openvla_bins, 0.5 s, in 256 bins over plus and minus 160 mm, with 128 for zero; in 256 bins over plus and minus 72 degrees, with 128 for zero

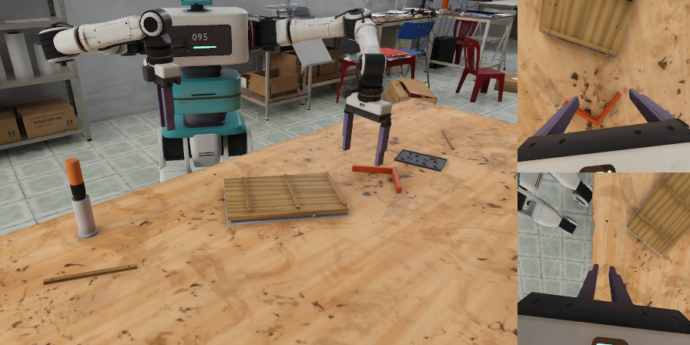R -247 -132 1102, 0 89 45, 56 37 -74, 26. L 306 -57 1204, 0 89 45, -55 -38 75, 120. Base. Camera 580, 0 -89 -45

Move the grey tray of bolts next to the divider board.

128 128 128 128 128 128 51 205 114 167 128 173 151 239 128 128 128
